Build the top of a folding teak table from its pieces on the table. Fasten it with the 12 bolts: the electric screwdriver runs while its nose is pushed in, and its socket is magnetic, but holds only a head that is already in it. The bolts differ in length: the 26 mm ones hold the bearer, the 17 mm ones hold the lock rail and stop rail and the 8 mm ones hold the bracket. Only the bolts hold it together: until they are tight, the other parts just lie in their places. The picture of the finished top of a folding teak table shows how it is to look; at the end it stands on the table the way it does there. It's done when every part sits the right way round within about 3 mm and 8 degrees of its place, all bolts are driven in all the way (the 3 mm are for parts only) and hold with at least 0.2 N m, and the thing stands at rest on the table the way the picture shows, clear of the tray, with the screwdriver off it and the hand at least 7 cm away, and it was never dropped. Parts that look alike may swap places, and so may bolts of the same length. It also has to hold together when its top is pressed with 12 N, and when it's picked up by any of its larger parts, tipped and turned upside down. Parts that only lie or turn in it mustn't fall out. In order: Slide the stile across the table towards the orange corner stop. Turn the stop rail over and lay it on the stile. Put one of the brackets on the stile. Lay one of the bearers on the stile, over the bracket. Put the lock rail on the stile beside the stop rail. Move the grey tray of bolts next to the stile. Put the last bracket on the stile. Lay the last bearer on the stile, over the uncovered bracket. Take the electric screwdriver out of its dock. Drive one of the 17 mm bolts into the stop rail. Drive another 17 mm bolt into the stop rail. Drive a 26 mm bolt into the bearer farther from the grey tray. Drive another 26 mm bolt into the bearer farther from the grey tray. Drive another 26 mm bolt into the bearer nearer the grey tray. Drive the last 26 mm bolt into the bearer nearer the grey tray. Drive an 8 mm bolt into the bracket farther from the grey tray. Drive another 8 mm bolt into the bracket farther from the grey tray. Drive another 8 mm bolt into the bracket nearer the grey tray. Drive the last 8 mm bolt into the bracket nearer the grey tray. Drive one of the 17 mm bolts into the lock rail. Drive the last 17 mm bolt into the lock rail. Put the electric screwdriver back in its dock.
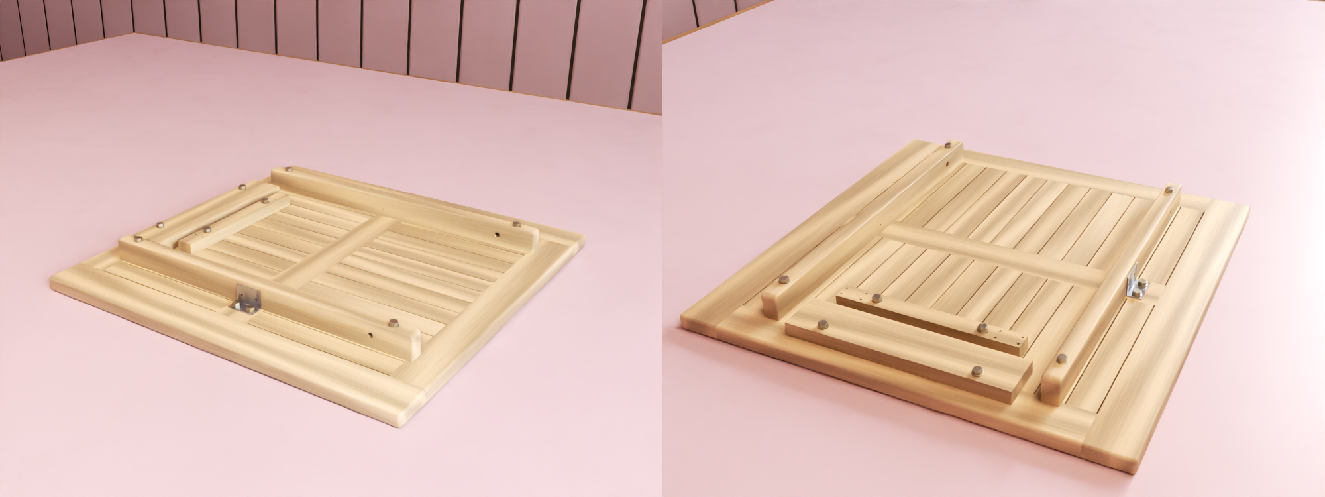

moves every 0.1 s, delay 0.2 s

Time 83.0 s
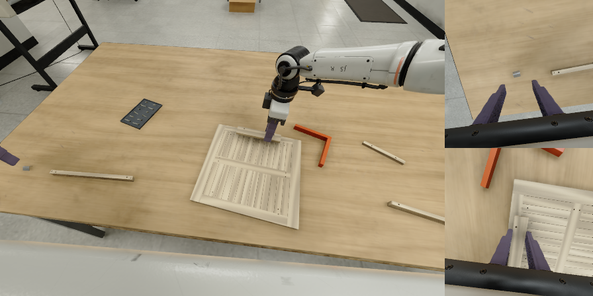C554 R542627351499600500473500404029e587531295 L342616318501600501599499488061e367532249 E504555

hold
R500500500
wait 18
R500501500
R500503500
R500504500
R500503500
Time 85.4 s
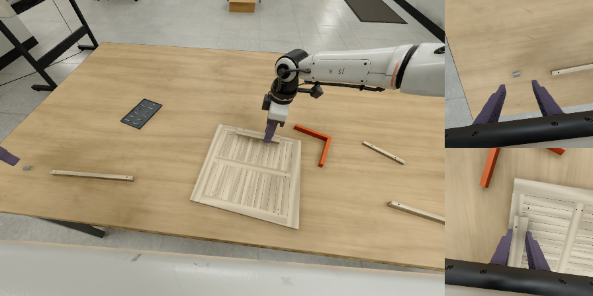C554 R542628351499600500473500404029e586532295 L343616318501600501599499487061e367532249 E504555

R500503500
hold
R501502500
R501502500500500500500
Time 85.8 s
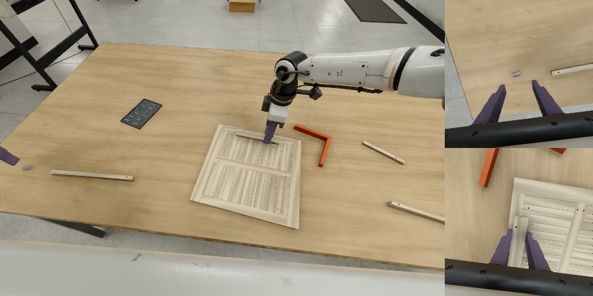C555 R542629351499600500473500404029e586533295 L343616318501600501599499487061e367532249 E504555

hold
hold
hold
hold
hold
L500500500
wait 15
R501501500500500500515
R500501500500500500512
hold
hold
hold
hold
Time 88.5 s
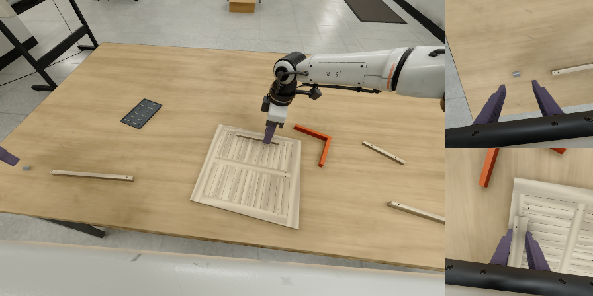C554 R542630351500600500473500404029e586533296 L343616318501600501599499487061e367532249 E504555

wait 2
R500499500
hold
R500497501
R500491500
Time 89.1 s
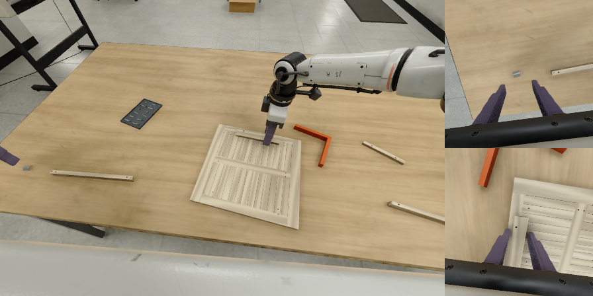C555 R542630351500600500473500404041e586533296 L343616318501600501599499487061e367532249 E504555

R500483500
R500472501
R500466501
R500468501e502480497
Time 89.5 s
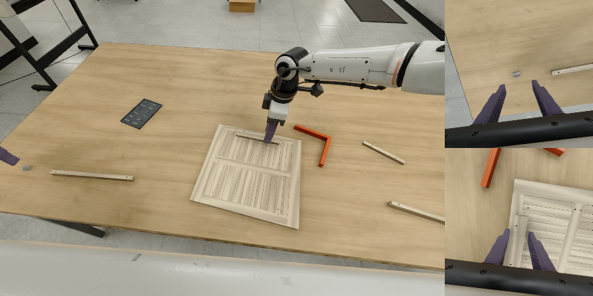C555 R542626351500600500473500404041e587531295 L343616318501600501599499487061e367532249 E504555

R500475500
R500485500
R500494500
hold
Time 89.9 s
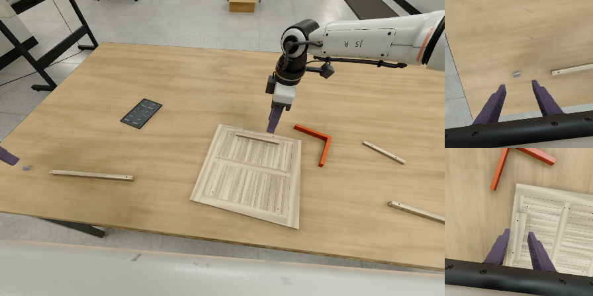C554 R542612351500600501473501404041e588523294 L343616318501600501599499487061e367532249 E504555

hold
hold
hold
hold
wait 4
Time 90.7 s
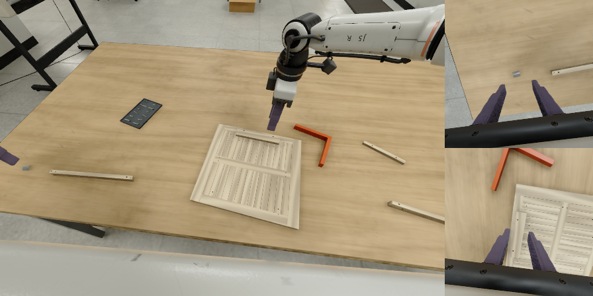C554 R542611351500600500473500404041e588522294 L343616318501600501599499487061e367532249 E504555

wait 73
L501500501 B500500501
R499500501 L502500503 B500500503
R497500501500499500500 L503500505500501500500 B499500506
R495500501 L503500506 B498500509
R494500501500499500500 L504500508500501500500 B498500512
R493500501500498500500 L506500511500502500500 B498500514
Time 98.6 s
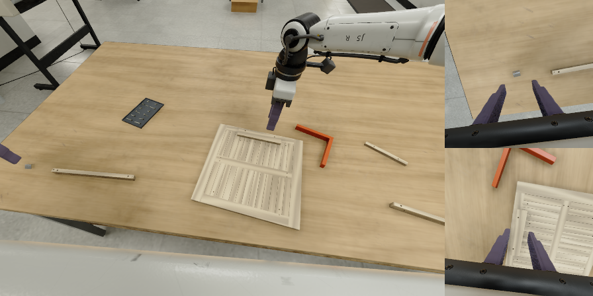C555 R541611352500600500474500403041e588522294 L343616319501600501599499486061e367531250 E504555

R494500502 L509500515500502500500 B498500516
R496500502 L511500517500502500500 B498500518
R496500501500499500500 L512500519500503500500 B498500520
R495500501 L514500522500504500500 B497500521
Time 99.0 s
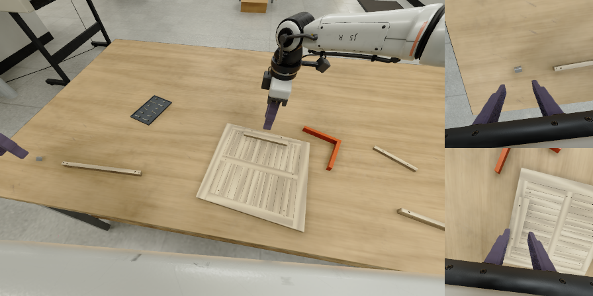C555 R539611352500600500476500403041e586523295 L347616324501600501599499484061e369530255 E504555

R496500501 L516500523500504500500 B497500522
R498500500 L517500524501504500500 B497500522
R499500500 L518500525501504500500 B497500523
R499500501500499500500 L520500526500505500500 B497500523
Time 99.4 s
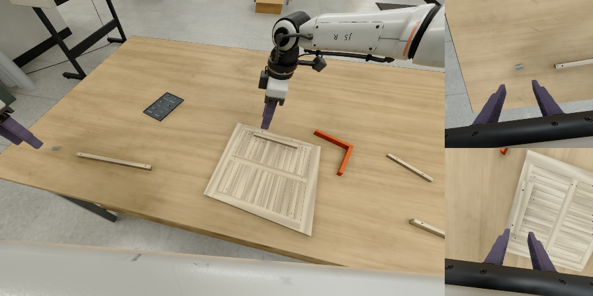C554 R537611353500600500477500403041e584523295 L353616334501600501598499479061e373529265 E504555

L520500525500505500500e516497525 B497500522
R501501500 L520500525500504500500 B497500521
L520499524500504500500 B497500520
R502500499500501500500 L521500522500504500500 B497500519
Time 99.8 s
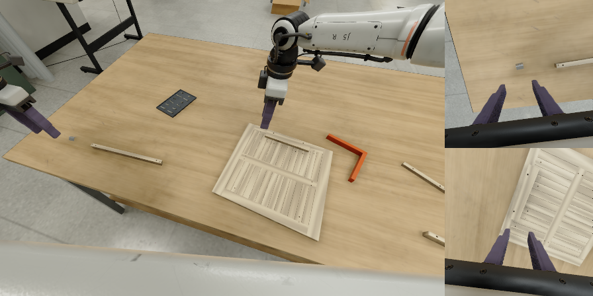C555 R537611353500600500477500403041e584523295 L361616345501600501596499472061e379529275 E504555

R503500499 L519500520501504500500 B498500517
R504500499 L518500518501504500500 B498500514
R505500499500501501500 L517500517500503500500 B498500512
R505500499 L515500515500503500500 B499500510
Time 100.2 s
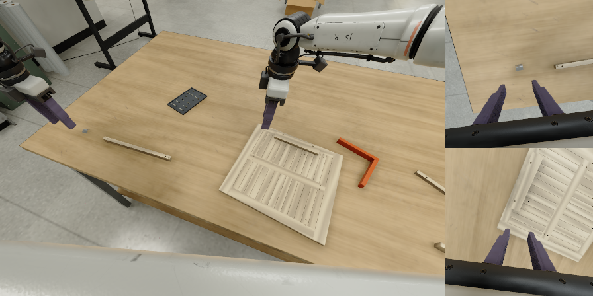C554 R538611353500600500477500403041e584523295 L370615354501600501594499466061e386530283 E504555

R505500499500501500500 L512500512 B499500507
R505500499 L510500509500502500500 B499500504
R506500498500502500500 L508500507
R506499498 L506500505500501500500
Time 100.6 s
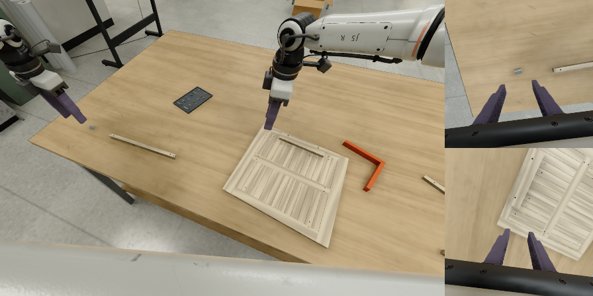C555 R540611352499600500475500403041e586523295 L376615361502600501593499462061e392531289 E504555

R505500499 L505500504500501500500
hold
L500500501
hold
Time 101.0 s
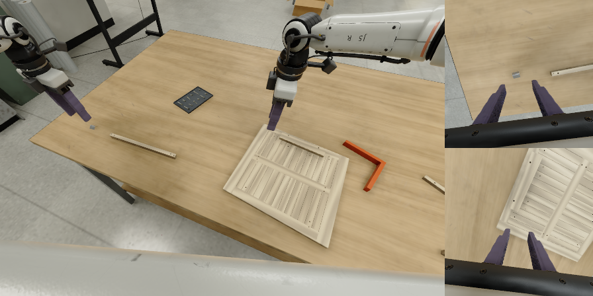C555 R542611352499600500474500404041e588522294 L379615363502600501592499461061e394532291 E504555

hold
hold
hold
hold
L500500500
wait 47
L500502502503499499471
L500506505512498496500
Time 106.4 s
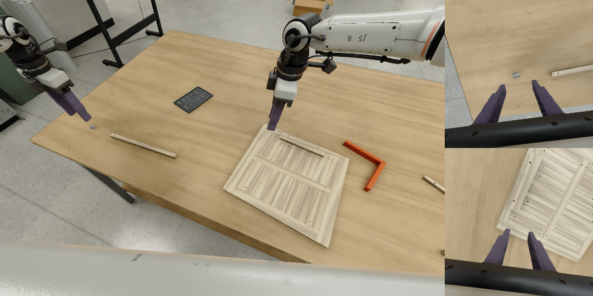C554 R542611352499600500474500403041e588522294 L379615363502600501592499461061e395532291 E504555

L501509507520497493500
L501509508525496491500
L502509510527496490500
L503508510527496489500
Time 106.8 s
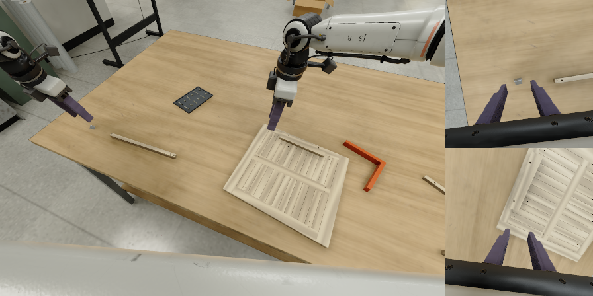C554 R542611352499600500474500403041e588522294 L379619365508597521593501464044e385531282 E504555

L502509509524496490500
L500514505515498494500
L499520502506499498500
L500515501
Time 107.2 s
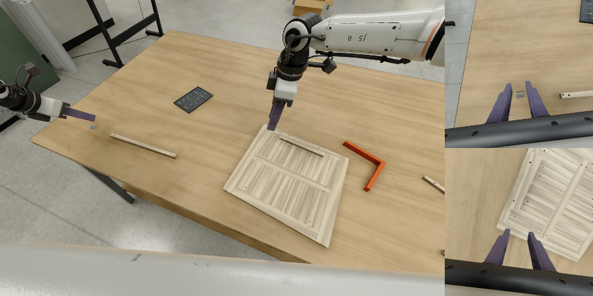C554 R542611352499600500474500403041e588522294 L380622369517583552595500469032e373536265 E504555

hold
L500500499
hold
hold
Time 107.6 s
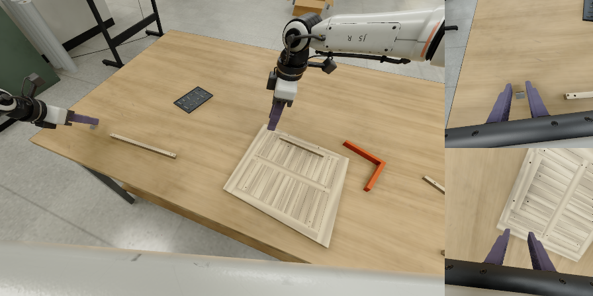C554 R542611352499600500474500403041e588522294 L379628370518580557595500470032e373539265 E504555

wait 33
L500504500500502500500
L500509500500504500500
L500509501500504500500
L500506501
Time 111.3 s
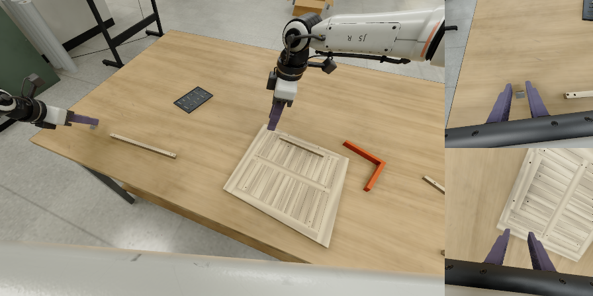C554 R542611352499600500474500403041e588522294 L379628369519580557595500469032e373539265 E504555

L500503500500501500500
hold
hold
L500500500500500500469
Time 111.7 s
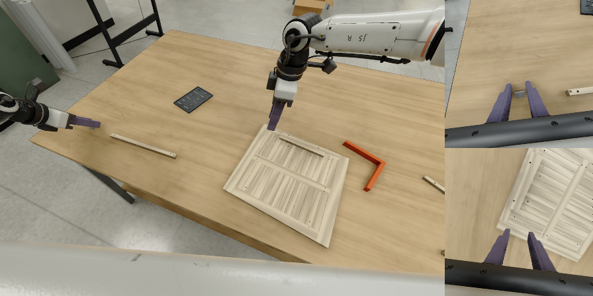C554 R542611352499600500474500403041e588522294 L379631370521580556594500466032e374541266 E504555

hold
hold
hold
hold
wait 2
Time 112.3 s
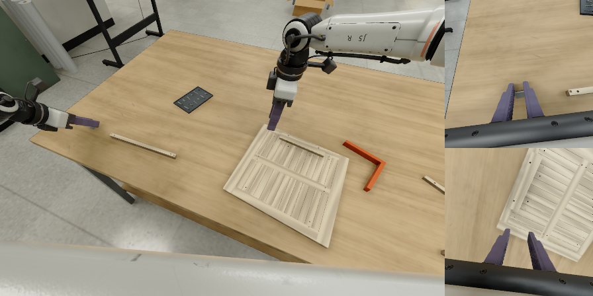C554 R542611352499600500474500403041e588522294 L379631370521580556594500465021e374541266 E504555

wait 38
R500500500500500500491
R497498498500505501500 L501493500
R492495496500511503500 L501483500
R488492495501518505500 L504471499500499499500
R485490494501523506500 L508464498500498497500
R483488492500526507500 L518469495499493491500
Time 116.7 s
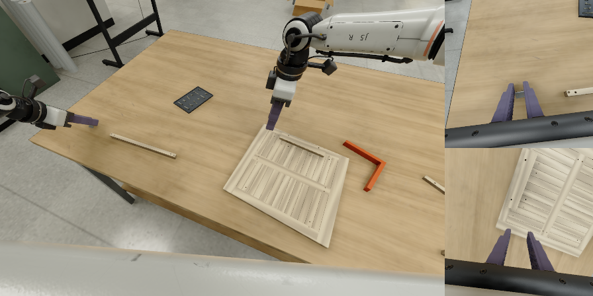C555 R541610351498600500469499405038e589522294 L380629369521580556594500465021e373540265 E504555

R483487491499527508500 L529481491498488485500
R483487492498527509500 L538489488498485481500e494494485
R483487492497527509500 L543492486497483478500
R482487491497527508500 L546494486496483477500
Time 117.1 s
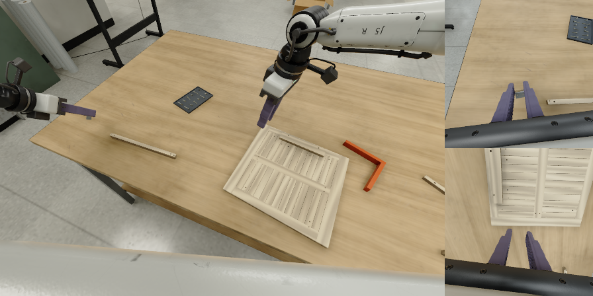C554 R534605347488599504434495425032e593518291 L387615367525578557596487476021e370535259 E504555

R482488490496526508500 L546495486496483477500
R483487491496526509500 L545494486495484477500
R484486492495526509500 L546493486494485477500
R484487491494526510500 L546494486493485477500
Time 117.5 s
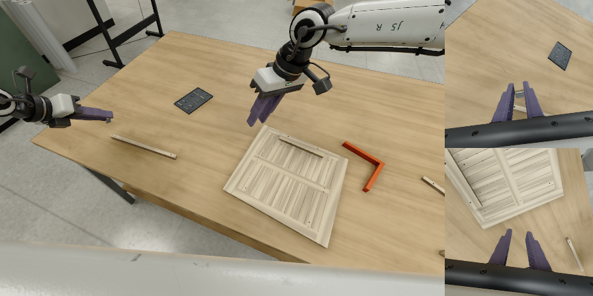C555 R527600343477597506411482457032e596515289 L407614361534571561590456502021e368535253 E504555

R482487491493526510500e504490493 L546493486493485476500
R483488491493524509500 L545493485492486477500e500501500
R484488492493522509500 L543492486492488478500
R485488493493522509500 L542493486492489478500e501506502
